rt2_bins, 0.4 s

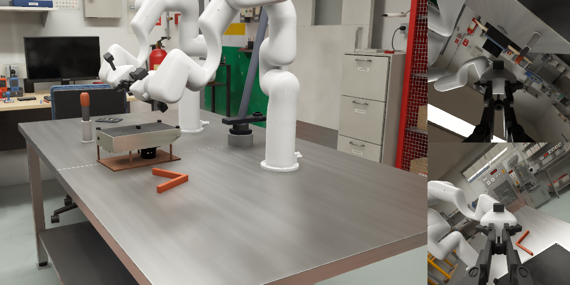R 436 -15 273, 0 100 0, 82 0 -57, 25. L 436 35 272, 1 -100 0, 82 0 -57, 13. Camera 983 1499 439, -48 -84 -23, -87 50 0

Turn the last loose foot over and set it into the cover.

0 132 88 127 125 144 111 198 131 134 126 135 126 126 230
